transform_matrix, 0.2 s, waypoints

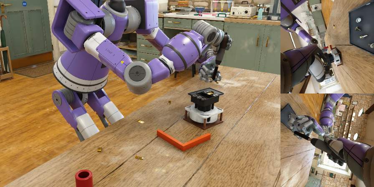R 546 214 1009, 66 61 -43, -65 75 7, 0, tips 65 96 79, 21 39 84, 5 34 77, -11 32 72. L 484 197 865, 75 -55 -37, 58 81 -2, 5, tips 18 -33 106, 18 -62 108, 6 -44 73, -10 -40 66. Base. Camera 888 -944 1254, -54 77 -36, 82 57 0
right matrix: -0.366 -0.654 0.662 0.546 -0.240 0.753 0.612 0.214 -0.899 0.066 -0.433 1.009; gripper: 0.000; thumb: 0.065 0.096 0.079; index: 0.021 0.039 0.084; middle: 0.005 0.034 0.077; ring: -0.011 0.032 0.072
left matrix: -0.313 0.584 0.749 0.484 0.201 0.811 -0.549 0.197 -0.928 -0.021 -0.371 0.865; gripper: 0.005; thumb: 0.018 -0.033 0.106; index: 0.018 -0.062 0.108; middle: 0.006 -0.044 0.073; ring: -0.010 -0.040 0.066
base: 0.000 0.000 0.000

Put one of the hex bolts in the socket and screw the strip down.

right matrix: -0.370 -0.654 0.660 0.545 -0.242 0.753 0.612 0.214 -0.897 0.067 -0.437 1.010; thumb: 0.064 0.096 0.081; index: 0.021 0.036 0.077; middle: 0.005 0.034 0.067; ring: -0.011 0.033 0.062
left matrix: -0.313 0.584 0.749 0.481 0.201 0.812 -0.549 0.199 -0.928 -0.021 -0.372 0.859; index: 0.018 -0.062 0.107; middle: 0.006 -0.044 0.075
